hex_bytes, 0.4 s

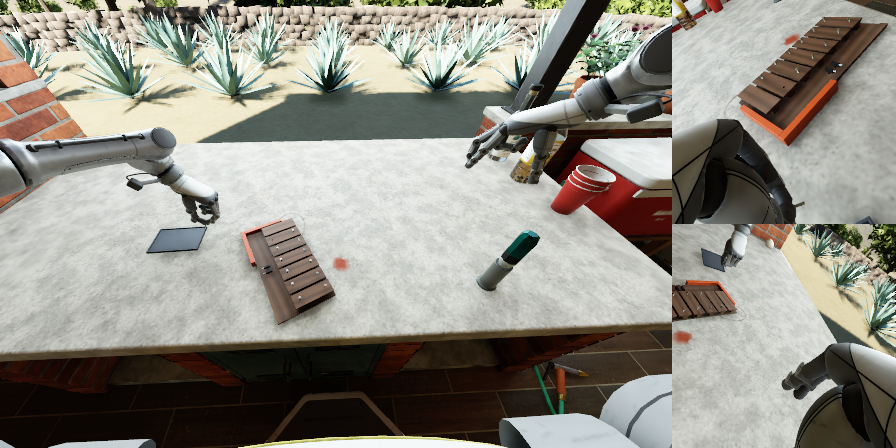R 357 267 419, 0 100 0, -79 0 61, 104, tips 9 -10 133, 26 112 135, 7 112 136, -11 43 71. L -401 496 483, -15 98 -15, -98 -17 -11, 0, tips 19 -45 123, 19 -57 124, 7 -47 75, -11 -44 67. Base. Camera 548, 0 72 69, 100 0 0

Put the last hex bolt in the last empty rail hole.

7FE7FC8018008008000128008008008008008008008008008008008008E05E86FA5156067E1FED8008008008008008008027F880D8007FD80E800800800
